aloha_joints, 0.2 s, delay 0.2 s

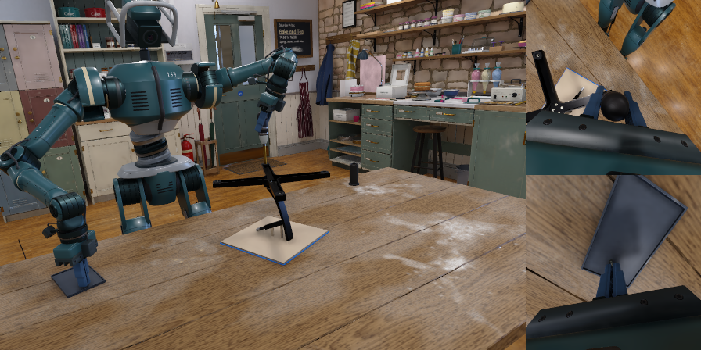R joints 35 47 -51 78 -123 77 150, 463 -346 16, 0 0 -100, -80 60 0, 2. L joints 121 62 -122 104 -52 90 75, 369 270 334, -35 -28 -90, -63 78 0, 34. Torso joints 461. Base. Camera 1445 -340 515, -84 47 -27, 50 86 -6
[2.120, 1.078, -2.127, 1.822, -0.905, 1.567, 1.306, 0.31, 0.613, 0.813, -0.899, 1.369, -2.145, 1.350, 2.613, 0.02, 0.461, 0.000, 0.000, 0.000]

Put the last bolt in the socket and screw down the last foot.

[2.130, 1.078, -2.119, 1.822, -0.900, 1.579, 1.313, 0.00, 0.661, 0.855, -0.932, 1.465, -2.105, 1.403, 2.345, 0.00, 0.461, 0.000, 0.000, 0.000]
